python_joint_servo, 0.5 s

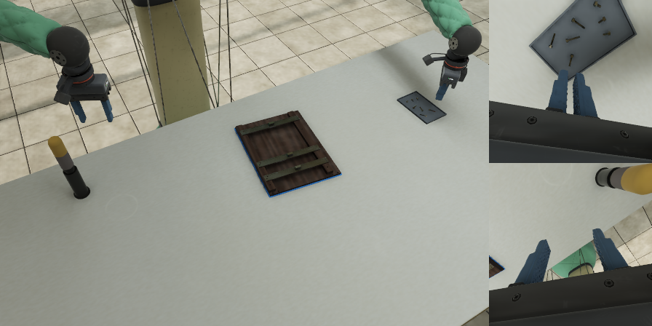R joints 95 78 -115 123 -101 73 -107, 575 -447 265, 0 0 -100, -45 -89 0, 60. L joints 52 58 -68 71 75 -73 50, 809 625 78, 0 0 -100, -63 78 -1, 10. Torso joints 843. Base. Camera 1433 -460 966, -58 30 -76, 47 88 -1
right.servo_j([1.661, 1.370, -2.004, 2.155, -1.754, 1.269, -1.868])
right.gripper.move(0.060)
left.servo_j([0.900, 1.011, -1.183, 1.235, 1.309, -1.267, 0.872])
left.gripper.move(0.010)
torso.move(0.843)
base.move(0.000, 0.000, 0.000)

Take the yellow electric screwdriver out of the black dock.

right.servo_j([1.654, 1.511, -1.957, 2.066, -1.724, 1.300, -2.396])
right.gripper.move(0.062)
left.servo_j([0.900, 1.008, -1.184, 1.231, 1.308, -1.268, 0.871])
